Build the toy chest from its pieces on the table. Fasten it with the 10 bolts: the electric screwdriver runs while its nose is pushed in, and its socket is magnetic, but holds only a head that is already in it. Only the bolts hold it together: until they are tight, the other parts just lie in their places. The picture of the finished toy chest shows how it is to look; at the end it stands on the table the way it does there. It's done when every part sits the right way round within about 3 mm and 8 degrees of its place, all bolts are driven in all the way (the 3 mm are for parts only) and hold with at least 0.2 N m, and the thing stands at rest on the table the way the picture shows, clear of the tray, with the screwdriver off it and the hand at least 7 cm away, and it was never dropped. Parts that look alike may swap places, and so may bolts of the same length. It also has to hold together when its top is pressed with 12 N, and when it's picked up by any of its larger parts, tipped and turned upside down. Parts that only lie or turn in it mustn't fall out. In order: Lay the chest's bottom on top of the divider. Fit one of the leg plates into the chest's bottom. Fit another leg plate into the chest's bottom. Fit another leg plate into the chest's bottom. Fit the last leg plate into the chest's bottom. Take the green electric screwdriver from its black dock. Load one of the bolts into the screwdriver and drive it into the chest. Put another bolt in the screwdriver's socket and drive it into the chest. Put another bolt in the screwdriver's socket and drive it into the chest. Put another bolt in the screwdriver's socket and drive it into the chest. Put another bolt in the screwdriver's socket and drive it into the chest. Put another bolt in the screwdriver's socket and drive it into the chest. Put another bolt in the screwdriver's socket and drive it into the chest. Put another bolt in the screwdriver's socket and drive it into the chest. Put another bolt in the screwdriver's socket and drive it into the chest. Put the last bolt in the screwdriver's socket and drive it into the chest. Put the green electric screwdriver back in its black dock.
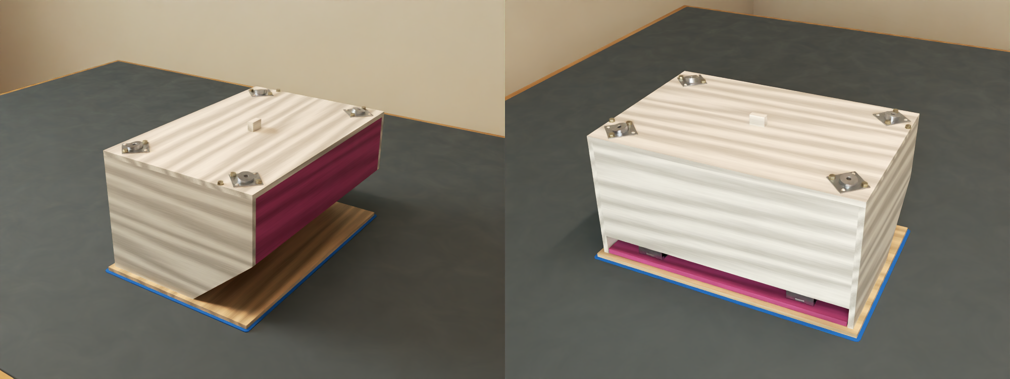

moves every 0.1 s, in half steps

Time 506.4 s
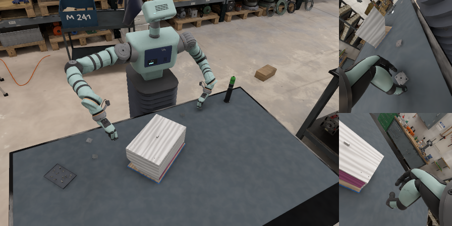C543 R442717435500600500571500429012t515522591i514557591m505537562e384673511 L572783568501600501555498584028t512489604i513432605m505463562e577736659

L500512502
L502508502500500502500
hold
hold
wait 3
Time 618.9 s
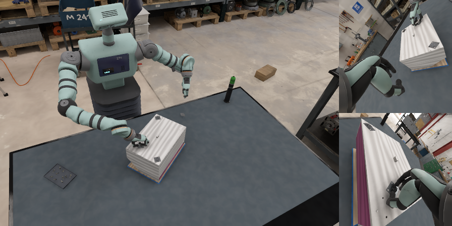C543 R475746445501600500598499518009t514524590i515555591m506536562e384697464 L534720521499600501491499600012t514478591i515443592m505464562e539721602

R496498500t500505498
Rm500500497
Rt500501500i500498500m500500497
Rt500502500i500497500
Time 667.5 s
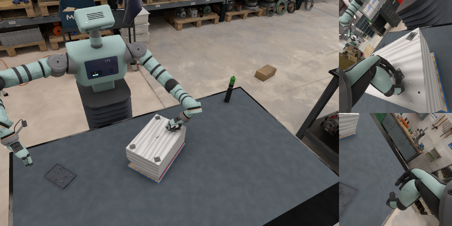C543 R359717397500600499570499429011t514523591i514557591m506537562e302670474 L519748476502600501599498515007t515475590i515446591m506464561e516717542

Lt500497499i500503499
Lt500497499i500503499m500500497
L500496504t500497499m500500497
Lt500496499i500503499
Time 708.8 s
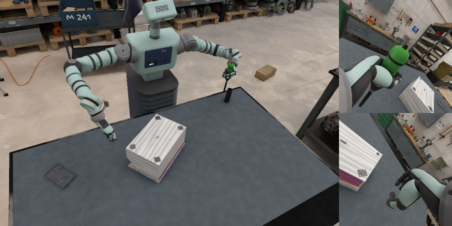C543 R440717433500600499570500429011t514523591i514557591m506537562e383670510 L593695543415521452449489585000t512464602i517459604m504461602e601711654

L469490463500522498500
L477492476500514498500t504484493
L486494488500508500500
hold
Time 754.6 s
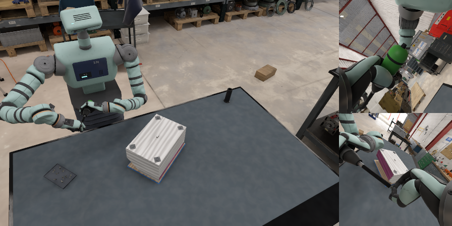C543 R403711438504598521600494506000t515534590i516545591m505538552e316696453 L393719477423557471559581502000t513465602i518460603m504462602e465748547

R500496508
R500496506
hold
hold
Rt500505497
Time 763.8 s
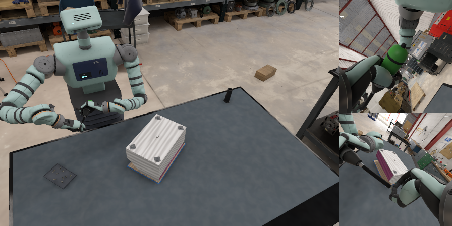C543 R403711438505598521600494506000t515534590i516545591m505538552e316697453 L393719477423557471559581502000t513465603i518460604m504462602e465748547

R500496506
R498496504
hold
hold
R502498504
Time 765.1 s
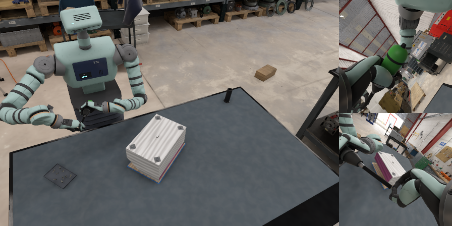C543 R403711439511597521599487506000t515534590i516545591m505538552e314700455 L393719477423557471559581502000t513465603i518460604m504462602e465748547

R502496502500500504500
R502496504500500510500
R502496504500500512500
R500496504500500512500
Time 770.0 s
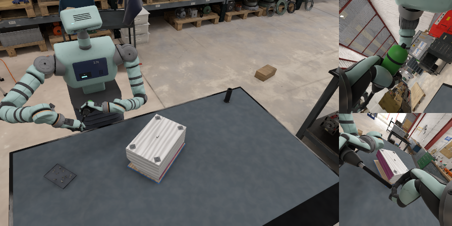C543 R403711439504598521600495505000t515534590i516545591m505538552e315696453 L393719477423557471559581502000t513465603i517460604m504462602e465748547

Rt499500500i500499500
Rt500499500i500501500
Rt500498500i499502500
R502498504t500497500i499503500
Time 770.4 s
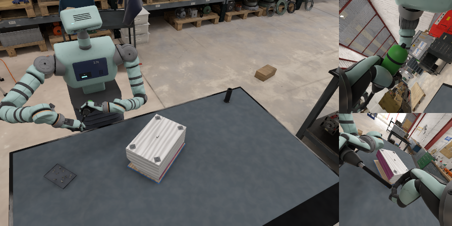C543 R403711439504598521600495505000t515533590i516546591m505538552e315696453 L393719477423557471559581502000t513465603i517460604m504462602e465748547

Rt500496500i499504500
Rt500495500i499505500m500499504
Rm500499505
Rt500497500
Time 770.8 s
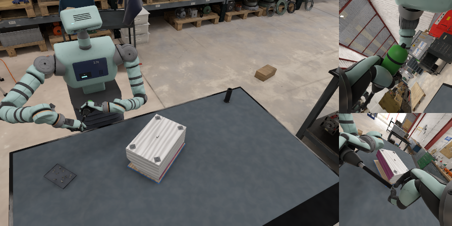C543 R403711439504598521600495505002t515529590i515550591m505537554e316696453 L393719477423557471559581502000t513465603i517460604m504462602e465748547

Rm500500505
Rm500500505
Rm500500502
Rm500500502
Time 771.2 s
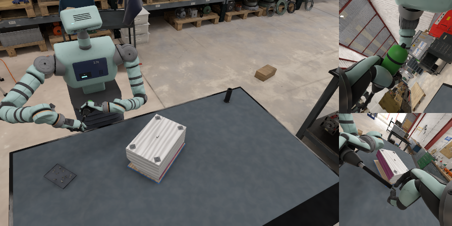C543 R403711439504598521600495505005t515527590i515552591m505537562e316696453 L393719477423557471559581502000t513465603i517460604m504462602e465748547

Rm500500502 Lt504483493
Rm500500502
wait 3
L500496506e510496498
L500496510
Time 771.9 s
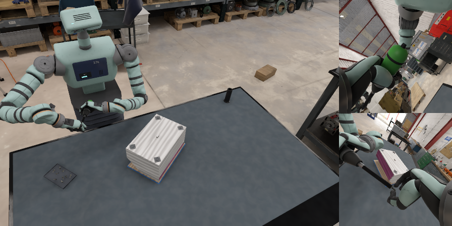C543 R403711439504598521600495505005t515527590i515552591m505537562e316696453 L393719478423557471559581502000t512465603i517460604m504462602e466748547

L502496514
L502496518
L508494518504498502500
L518490512510496504500
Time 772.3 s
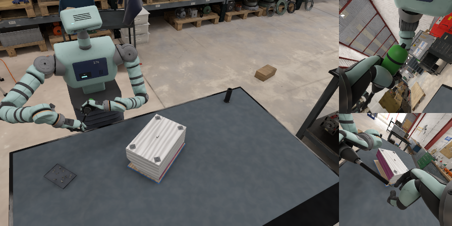C543 R403711439504598521600495505005t515527590i515552591m505537562e316696453 L394719480423556471558581505000t512465603i517460604m504462602e467749550

L532486495516494508500
L546480481522490512500
L559472465528486515500
R500496502 L569468452534484519500
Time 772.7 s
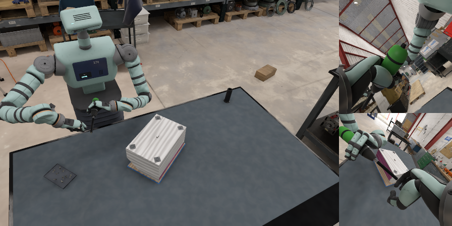C543 R403711439504598521600495505005t515527590i515552591m505537562e316696453 L405714474419554475548584525000t512465603i517460604m504462602e473747550

L573466446538482521500t505483493
L577464446538480521500
L579462446538480521500
L579462444538480521500
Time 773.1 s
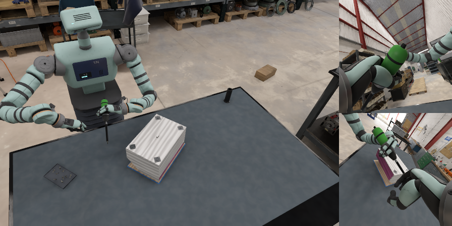C543 R403711439504598521600495505005t515527590i515552591m505537562e315696453 L422707461414546479529578555000t512465603i517460604m504462602e481741546

L577462444538480521500
L575464444538480521500
L577464444538480521500
L579464444538480519500
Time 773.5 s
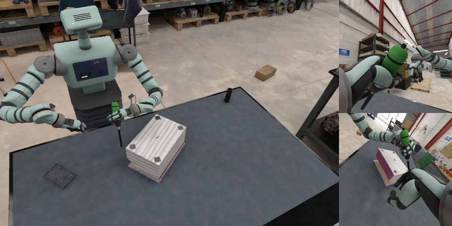C543 R403711439504598521600495505005t515527590i515552591m505537562e315696453 L439699448410538480508561579000t512465603i517460604m504462602e491732541

L577468444538480519500
L575474444538480519500
L577480442538480519500
L579486442538480519500
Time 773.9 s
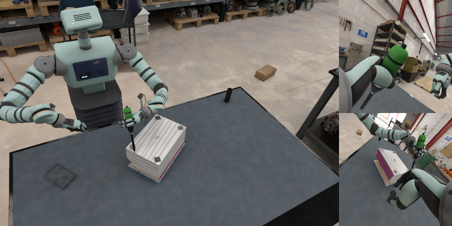C543 R403711439504598521600495505005t515527590i515552591m505537562e315696453 L456695435407530478489535593000t512465603i517460604m504462602e499720536

L581492442538478519500
L581498444538478519500
L575506448536482517500
L565512455532484515500
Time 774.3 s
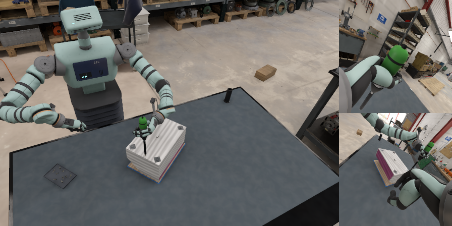C543 R403711439504598521600495505005t515527590i515552591m505537562e315696453 L473696422406522473473505596000t512465603i517460604m504462602e501709530

L549520465526486511500
L534524477520488508500
L518524488512492504500
L508522496
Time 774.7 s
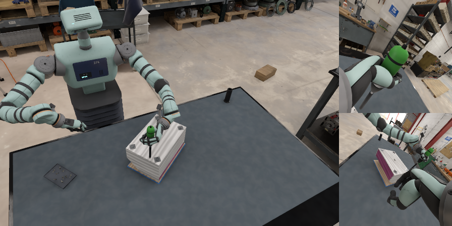C543 R403711439504598521600495505005t515527590i515552591m505537562e315696453 L480701417407520470467491594000t512465603i517460604m504462602e500705526

L502514502502498498500
L500506504
hold
L498498504
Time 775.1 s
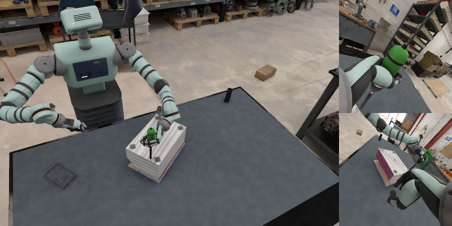C543 R403711439504598521600495505005t515527590i515552591m505537562e315696453 L480704417407520469467490594000t512465603i517460604m504462602e499706526

hold
hold
hold
hold
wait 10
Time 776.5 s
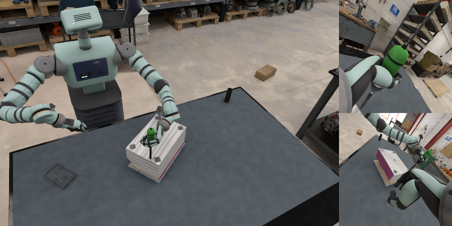C543 R403711439504598521600495505005t515527590i515552591m505537562e315696453 L480704417407520469467490594000t512465603i517460604m504462602e499707526

hold
hold
hold
hold
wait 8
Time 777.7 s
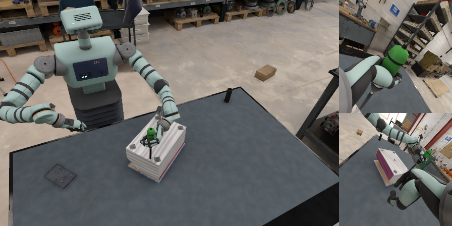C543 R403711439504598521600495505005t515527590i515552591m505537562e315696453 L480704417407520469467490594000t512465603i517460604m504462602e499707526

hold
hold
hold
hold
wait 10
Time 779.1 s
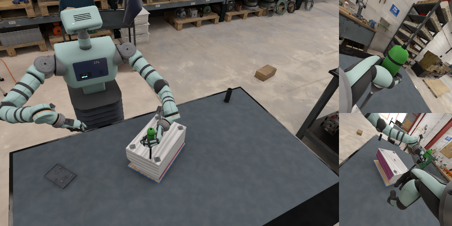C543 R403711439504598521600495505005t515527590i515552591m505537562e315696453 L480704417407520469467490594000t512465603i517460604m504462602e499707526

hold
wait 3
L502494502
L504494500
L506496500
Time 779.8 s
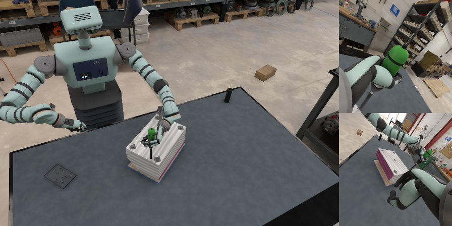C543 R403711439504598521600495505005t515527590i515552591m505537562e315696453 L481704416407520469467490594000t512465603i517460604m504462602e499706525

L508498500
L506500500
L504500502
L500500504
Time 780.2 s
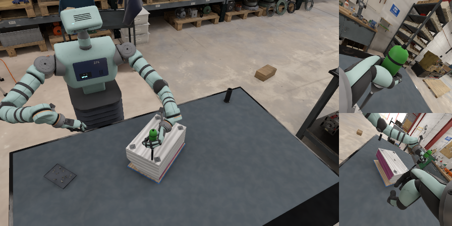C543 R403711439504598521600495505005t515527590i515552591m505537562e315696453 L482705416407520469467490594000t512465603i517460604m504462602e499706524

hold
hold
L500496502
hold
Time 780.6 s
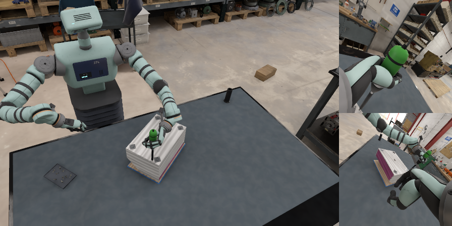C543 R403711439504598521600495505005t515527590i515552591m505537562e315696453 L483705416407520469467490594000t512465603i517460604m504462602e498706524

hold
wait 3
Lt506483493
hold
hold
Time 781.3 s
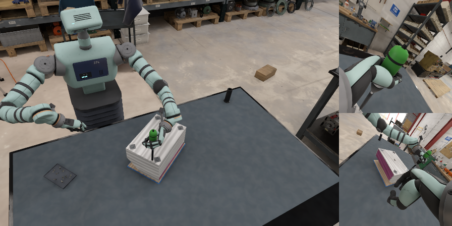C543 R403711439504598521600495505005t515527590i515552591m505537562e315696453 L483705416407520469467490594000t512465603i517460604m504462602e498706524

hold
hold
Li498520487
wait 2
Li498519488
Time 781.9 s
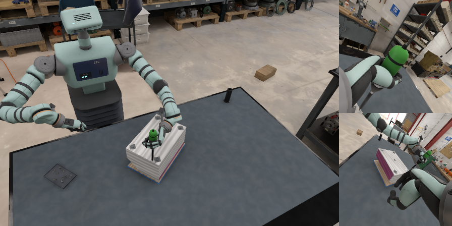C543 R403711439504598521600495505005t515527590i515552591m505537562e315696453 L483705416407520469467490594000t512465603i517461603m504462602e498706524

hold
hold
L498496504
L498498506
hold
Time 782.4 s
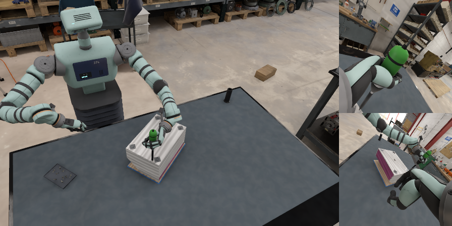C543 R403711439504598521600495505005t515527590i515552591m505537562e315696453 L482705416407520469467490594000t512465603i517461603m504462602e498706524

L498496504
L498496502
L498498502
hold
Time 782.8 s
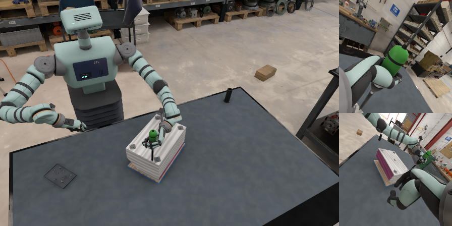C543 R403711439504598521600495505005t515527590i515552591m505537562e315696453 L482706416407520469467490594000t512465603i517461603m504462602e498706524

L498500504
L500502504
hold
L500502502
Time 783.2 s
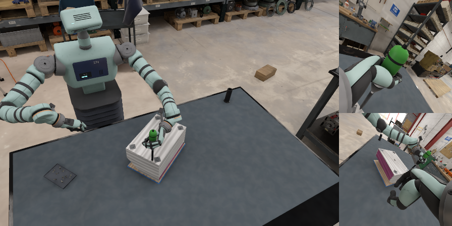C543 R403711439504598521600495505005t515527590i515552591m505537562e315696453 L482706416407521469467491594000t512466603i517461603m504462602e498706524

L500504502
hold
hold
hold
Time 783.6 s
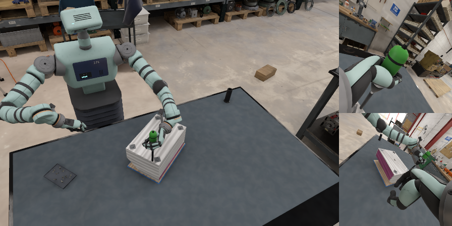C543 R403711439504598521600495505005t515527590i515552591m505537562e315696453 L483707416407521469467490594000t512466603i517461603m504462602e498707524

L498494504
hold
L498494506500500500500
hold
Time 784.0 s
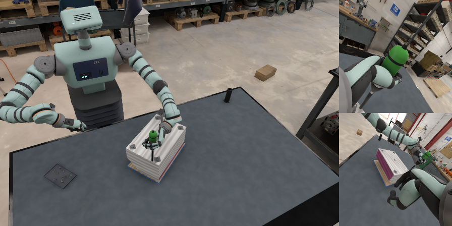C543 R403711439504598521600495505005t515527590i515552591m505537562e315696453 L482707416407520469467490594000t512465603i517461603m504462602e498707525

Li498518489
L498496502
L498496502
hold
L498498504
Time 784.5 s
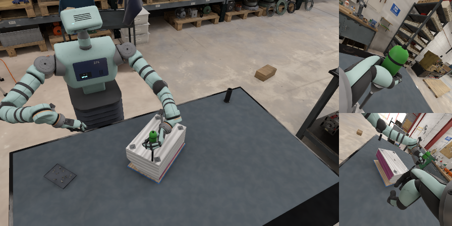C543 R403711439504598521600495505005t515527590i515552591m505537562e315696453 L482707416407520469467490594000t512465603i517461603m504462602e498707524

hold
L498498504
L498500504
hold
L500500502
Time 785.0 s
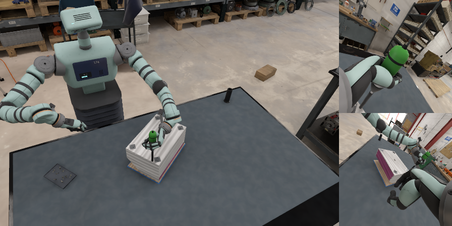C543 R403711439504598521600495505005t515527590i515552591m505537562e315696453 L482708416407521469467490594000t512465603i517461603m504462602e498707524

L500502502
Lt507482492
hold
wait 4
L500502504
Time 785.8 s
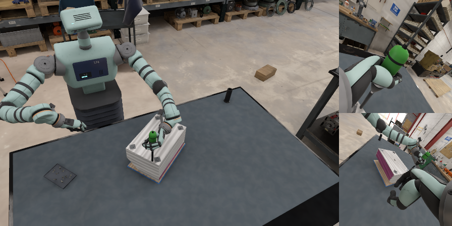C543 R403711439504598521600495505005t515527590i515552591m505537562e315696453 L482708416407521469467490594000t513465603i518461603m504462602e498707524

hold
hold
hold
L500502502
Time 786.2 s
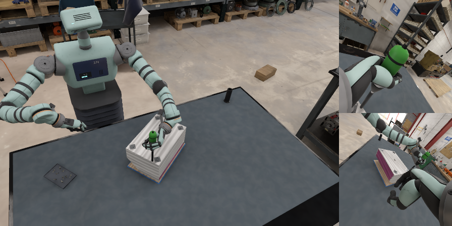C543 R403711439504598521600495505005t515527590i515552591m505537562e315696453 L482708416407521469467490594000t513465603i518461603m504462602e498707524

hold
hold
L500502504500500500500
hold
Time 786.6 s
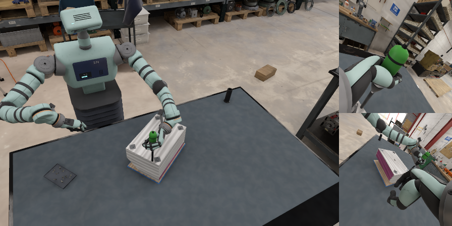C543 R403711439504598521600495505005t515527590i515552591m505537562e315696453 L482708416407521469467491594000t513465603i518461603m504462602e498707524

hold
L498502502
hold
hold
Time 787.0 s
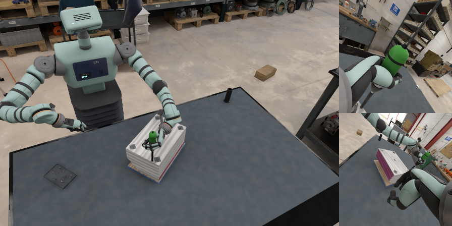C543 R403711439504598521600495505005t515527590i515552591m505537562e315696453 L482709416407522469467491594000t513465603i518461603m504462602e498707524

L500502502
hold
L500502502
hold
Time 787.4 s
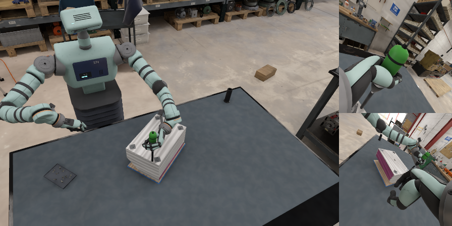C543 R403711439504598521600495505005t515527590i515552591m505537562e315696453 L482709416407522469467491594000t513465603i518461603m504462602e497707524

L500502504
hold
hold
hold
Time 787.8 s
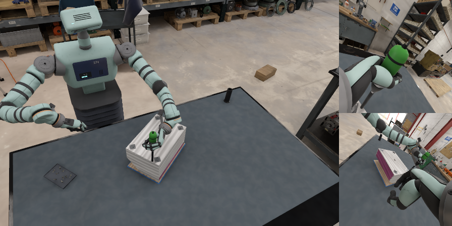C543 R403711439504598521600495505005t515527590i515552591m505537562e315696453 L482709416407522469467491594000t513465603i518461603m504462602e497707524

hold
L498502504
L498504504
L500504502500500500500
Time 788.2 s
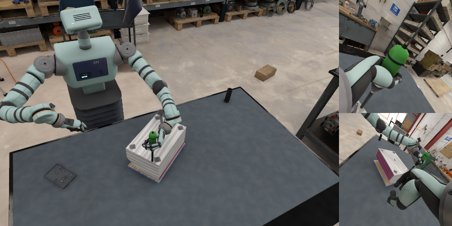C543 R403711439504598521600495505005t515527590i515552591m505537562e315696453 L482709416407522469467491594000t513465603i518461603m504462602e498708524

L500504502
hold
hold
hold
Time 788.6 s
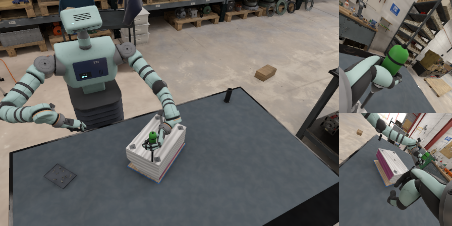C543 R403711439504598521600495505005t515527590i515552591m505537562e315696453 L482709416407522469467491594000t513465603i518461603m504462602e497708524

L500504504
hold
L500504502
Lt506482492
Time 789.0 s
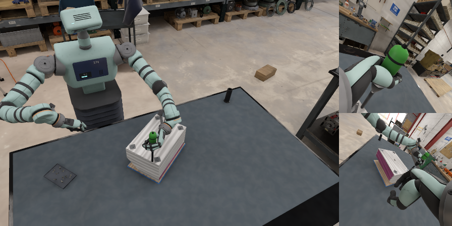C543 R403711439504598521600495505005t515527590i515552591m505537562e315696453 L482710416407522469467491594000t513465603i518461603m504462602e497708524

hold
hold
L500504502
hold
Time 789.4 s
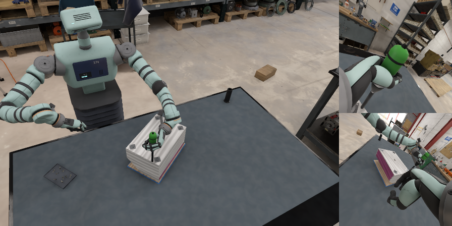C543 R403711439504598521600495505005t515527590i515552591m505537562e315696453 L482710416407522469466491594000t513465603i518461603m504462602e497708524

hold
L498504504
hold
hold
